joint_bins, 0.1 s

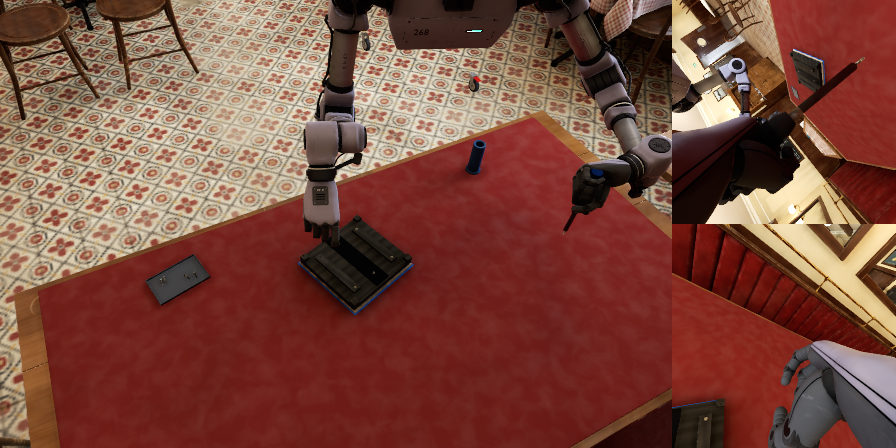R joints -1 6 127 5 -89 4, 440 -290 270, 1 -1 -100, 100 0 1, 15, tips 15 25 109, 23 68 110, 5 44 74, -11 40 66, -27 38 59. L joints -8 40 95 -58 64 -5, 459 257 352, 86 -50 -8, 51 85 15, 0, tips 35 -64 103, 21 -39 66, 5 -38 67, -11 -33 63, -26 -31 59. Torso joints 585. Base. Camera 1181 -308 1205, -64 3 -77, 4 100 0

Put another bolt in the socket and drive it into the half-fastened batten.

128 126 128 127 128 127 41 128 128 128 128 128 128 128 128 128 128 128 128 128 128 128 128 129 128 129 128 127 0 128 128 128 128 128 128 128 128 128 128 128 128 128 128 128 128 127 111 122
